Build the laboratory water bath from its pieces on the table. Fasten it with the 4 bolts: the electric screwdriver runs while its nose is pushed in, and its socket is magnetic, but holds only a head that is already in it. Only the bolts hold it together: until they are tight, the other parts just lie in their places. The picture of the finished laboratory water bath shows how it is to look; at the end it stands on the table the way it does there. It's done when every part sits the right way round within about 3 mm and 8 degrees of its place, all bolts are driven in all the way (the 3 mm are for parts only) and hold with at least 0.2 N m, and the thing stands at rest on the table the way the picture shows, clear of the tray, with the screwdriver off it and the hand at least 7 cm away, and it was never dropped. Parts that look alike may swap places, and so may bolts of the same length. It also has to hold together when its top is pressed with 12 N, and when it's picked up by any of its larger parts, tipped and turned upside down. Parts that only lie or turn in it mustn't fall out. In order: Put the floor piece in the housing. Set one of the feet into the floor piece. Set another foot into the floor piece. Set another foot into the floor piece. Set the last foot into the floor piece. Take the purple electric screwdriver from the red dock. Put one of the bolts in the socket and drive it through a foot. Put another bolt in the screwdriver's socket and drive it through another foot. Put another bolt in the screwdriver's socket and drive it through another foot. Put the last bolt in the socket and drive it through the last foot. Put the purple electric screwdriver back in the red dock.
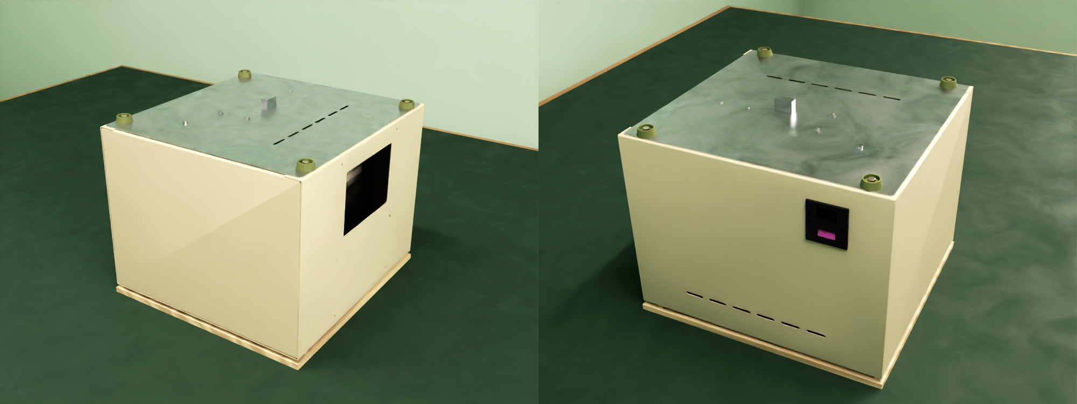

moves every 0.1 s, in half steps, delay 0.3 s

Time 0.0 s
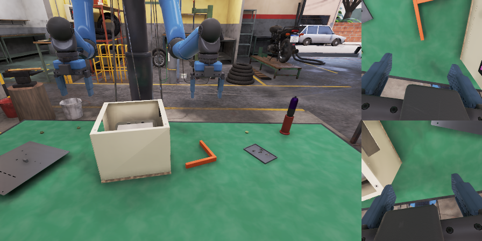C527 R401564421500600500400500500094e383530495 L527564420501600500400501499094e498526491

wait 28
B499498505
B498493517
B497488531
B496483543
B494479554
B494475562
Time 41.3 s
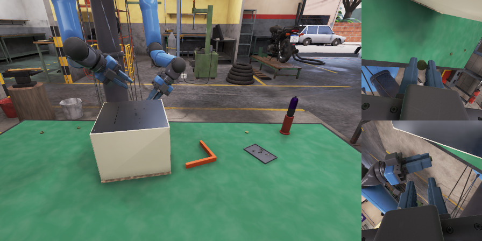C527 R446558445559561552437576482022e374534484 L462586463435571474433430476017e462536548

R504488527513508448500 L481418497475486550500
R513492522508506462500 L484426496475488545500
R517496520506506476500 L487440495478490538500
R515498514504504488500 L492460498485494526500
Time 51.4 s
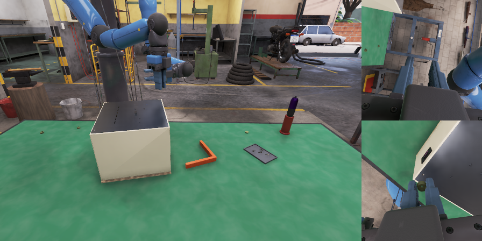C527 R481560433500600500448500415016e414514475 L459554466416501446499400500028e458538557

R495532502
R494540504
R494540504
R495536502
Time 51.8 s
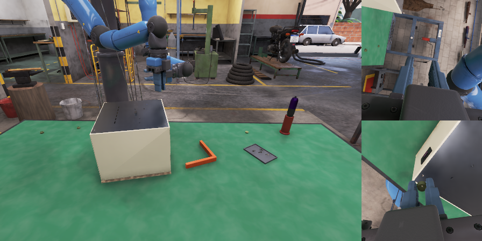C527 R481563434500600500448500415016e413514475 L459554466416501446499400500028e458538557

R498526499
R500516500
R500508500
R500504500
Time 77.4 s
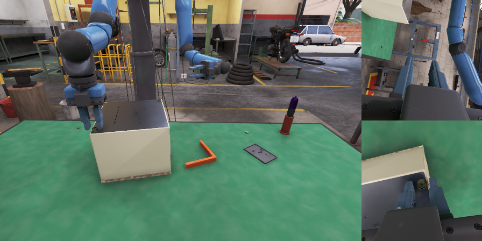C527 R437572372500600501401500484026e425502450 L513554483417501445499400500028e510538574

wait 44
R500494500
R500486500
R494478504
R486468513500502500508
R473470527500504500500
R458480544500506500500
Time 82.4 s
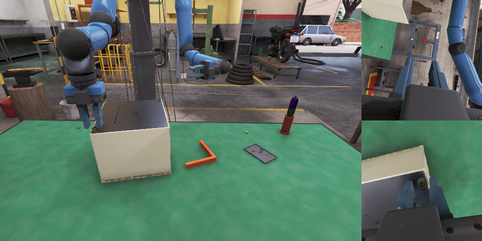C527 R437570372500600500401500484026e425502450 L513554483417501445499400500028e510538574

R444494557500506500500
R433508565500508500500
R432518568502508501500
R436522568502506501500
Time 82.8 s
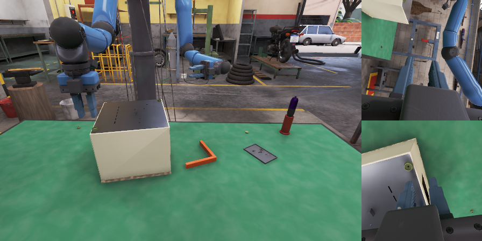C527 R429565379500600500401500488031e421510457 L513554483417501445499400500028e510538574

R440526568500506500500
R442528569500506500500
R442530569502506501500
R442534569502506501500
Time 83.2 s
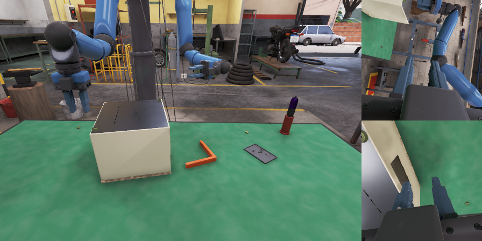C527 R415569394500600500400500493034e415523471 L513554483417501445499400500028e510538574

R445536568502506501500
R448536568500506500500
R449538566500506500500
R446540567502506501500
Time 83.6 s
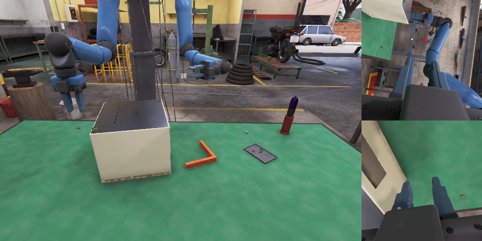C527 R402576409500600500400500498034e411531486 L513554483417501445499400500028e510538574

R445540568502506501500
R443540568500506500500
R443542568500504500500
R446542567499504502500
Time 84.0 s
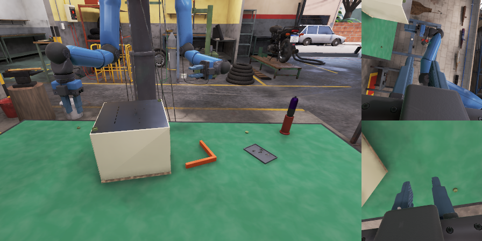C527 R391584424500600500400500502034e409535500 L513554483417501445499400500028e510538574

R449540566499506502500
R448540568502506501500
R451536565502506501500
R457532559
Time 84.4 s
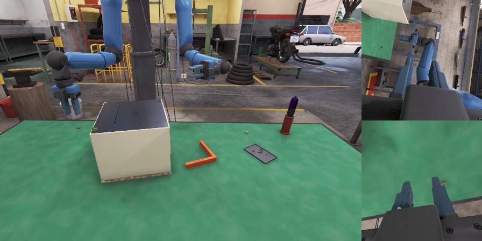C527 R378594439501600500400501506034e410538511 L513554483417501445499400500028e510538574

R467524544499504502500
R478518529
R489510517502502501500
hold
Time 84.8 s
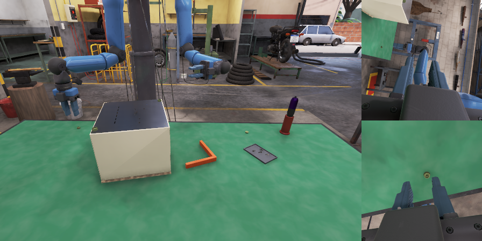C527 R368602453501600500400501510034e412538519 L513554483417501445499400500028e510538574

hold
hold
hold
R500500500
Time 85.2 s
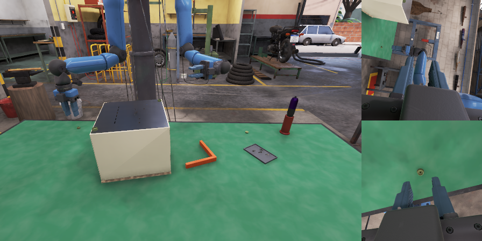C527 R366603456500600500401500511034e413538520 L513554483417501445499400500028e510538574

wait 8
R500500500500500500496
R501510503
R503522504
R505538507
R506554510
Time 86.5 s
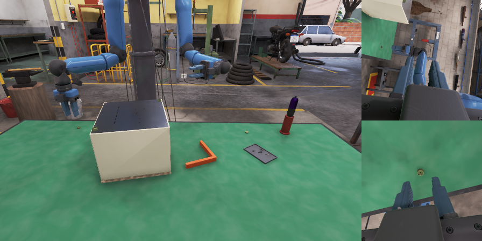C527 R366604456500600500401500511034e413538520 L513554483417501445499400500028e510538574

R504558509
R504554506
R502542505500500500503
R503530504
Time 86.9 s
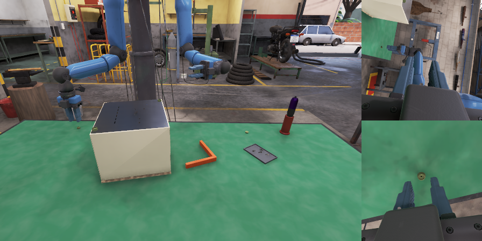C527 R367615458500600501401500511030e413538520 L513554483417501445499400500028e510538574

R502516501
R500508500
R500502500500500500496
hold
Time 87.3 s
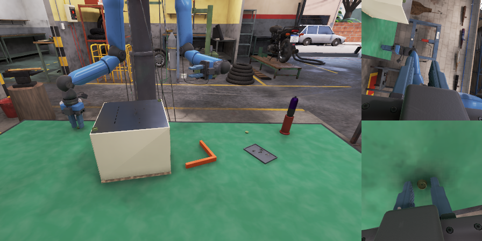C527 R368622458500600501401500511033e412538519 L513554483417501445499400500028e510538574

hold
hold
R501500503500500500496
hold
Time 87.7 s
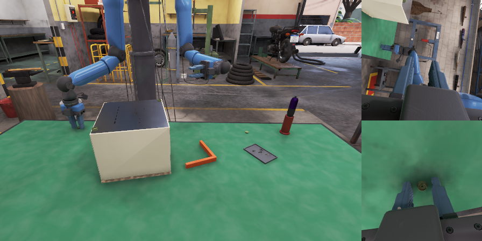C527 R368623458500600501401500511029e412538519 L513554483417501445499400500028e510538574

R500500500500500500496
hold
R500500500500500500496
hold
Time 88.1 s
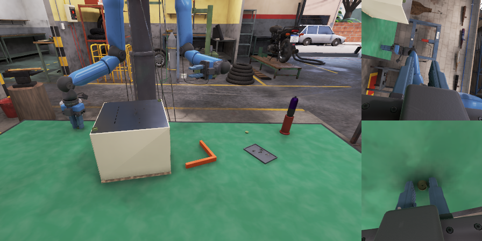C527 R368623459500600501401500511021e412538519 L513554483417501445499400500028e510538574

R500500500498500499496
hold
hold
hold
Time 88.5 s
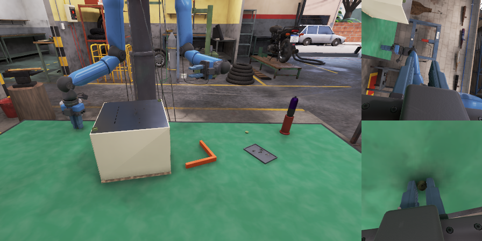C527 R368623458500600500401500511016e412538519 L513554483417501445499400500028e510538574

R500500500502500501496
hold
hold
hold
hold
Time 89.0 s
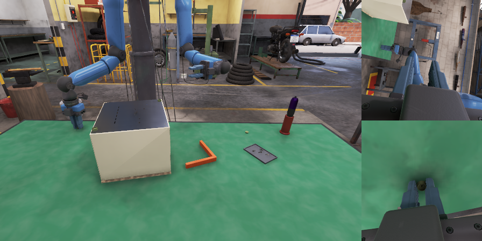C527 R368623458500600501401500511016e412538519 L513554483417501445499400500028e510538574

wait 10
R500492500
R498482499
R496468491500502500500
R490454479500504500500
R485442463500508500500
R479436449500510500500
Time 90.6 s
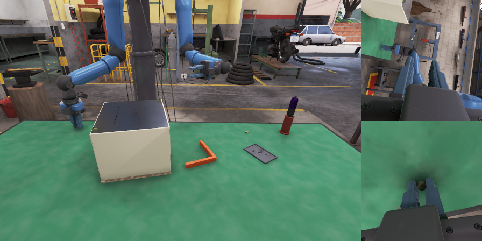C527 R368620458500600501401500511016e412538520 L513554483417501445499400500028e510538574

R475432440500512500500
R471430438500514500500
R470430435501516498500
R474432433501514498500
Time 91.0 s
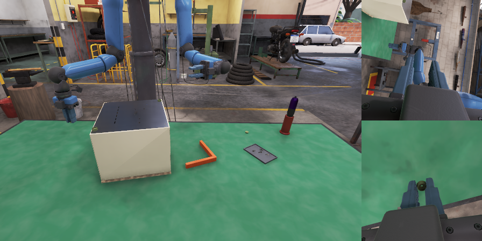C527 R364609451500600500401500517016e409538515 L513554483417501445499400500028e510538574

R475432431500514500500
R471430429499514502500
R472430432500514500500
R475432434498514499500
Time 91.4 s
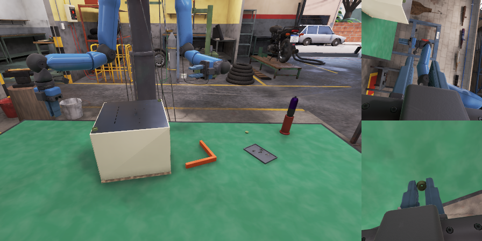C527 R358594436501600501404500528016e401535503 L513554483417501445499400500028e510538574

R475430434498514499500
R475428434500514500500
R476432436500514500500
R475440443500514500500
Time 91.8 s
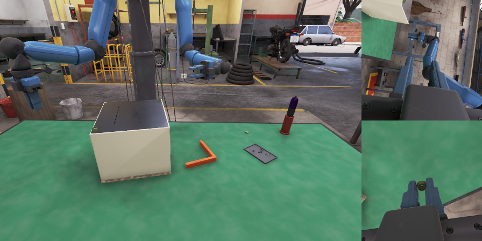C527 R351576419500600500408500539016e391527485 L513554483417501445499400500028e510538574

R480454456500510500500
R488470471500506500500
R494484486
hold
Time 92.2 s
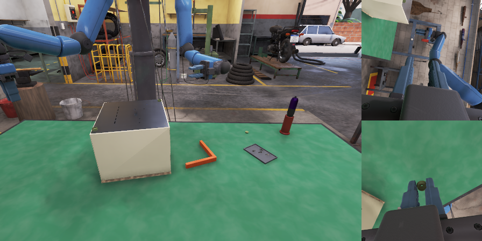C527 R347564407500600500412500548016e386520474 L513554483417501445499400500028e510538574

hold
hold
hold
B500501500
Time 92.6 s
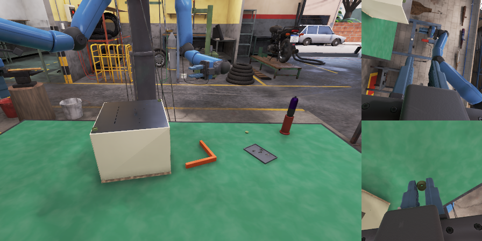C527 R345559403501600501414500550016e384516470 L513554483417501445499400500028e510538574

B503504499
B507511497
B511519494
B515526492
B520532490
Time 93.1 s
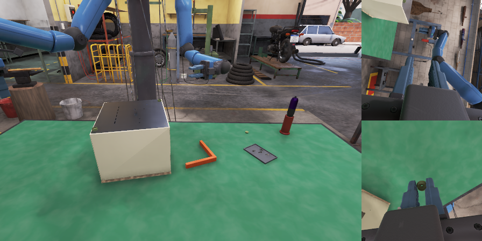C527 R345560403501600500414500550016e385516471 L513554483417501445499400500028e511538574

B524539488
B528544487
B530548485
B533552483
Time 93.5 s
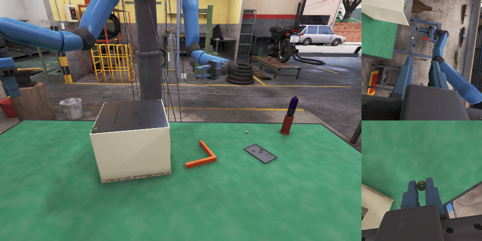C527 R356559407501600500415500553016e399516473 L526554482415501447499400500028e529538572

B534555483
B535557483
B536557482
B536557482
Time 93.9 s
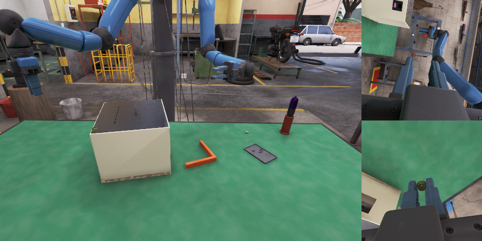C527 R372560411501600500417500556016e416516475 L545554479413501451499400500028e549538570

B535556483
B533554484
B532550484
B529546485
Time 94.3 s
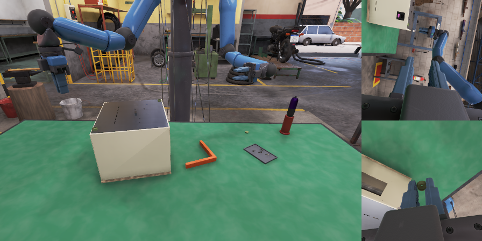C527 R396559416500600500421500561016e447516478 L574554473410501456499400500028e586538563

B525541487
B521535489
B518529491
B514522493
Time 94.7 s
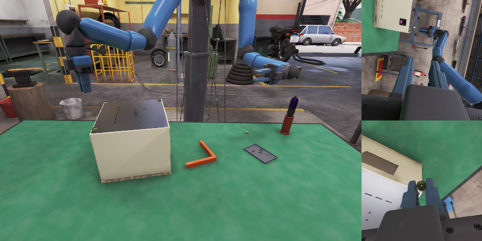C527 R413559419500600500424500565016e463516479 L593554468408501460499400500028e606538558

B509514496
B504507498
hold
hold
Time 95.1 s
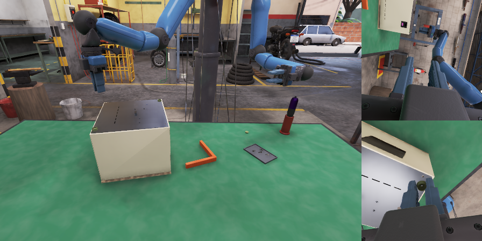C527 R425559420500600500426500567016e476516479 L606554465407501463499400500028e621538554

hold
hold
hold
hold
